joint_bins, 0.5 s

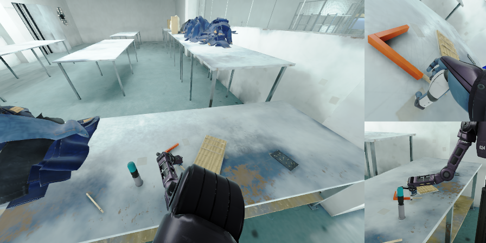R joints 13 11 50 59 -41 -66 83, 278 -526 11, 1 -1 -100, -50 -87 0, 38, tips 12 5 96, 13 74 96, 5 36 62, -8 34 56, -18 33 50. Torso joints 817. Base. Head -70 39. Camera 79 -84 789, 26 -73 -63, -94 -33 0

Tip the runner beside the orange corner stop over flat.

141 139 123 94 119 138 143 118 128 128 128 128 128 128 128 128 128 128 128 128 128 128 128 128 128 128 128 128 128
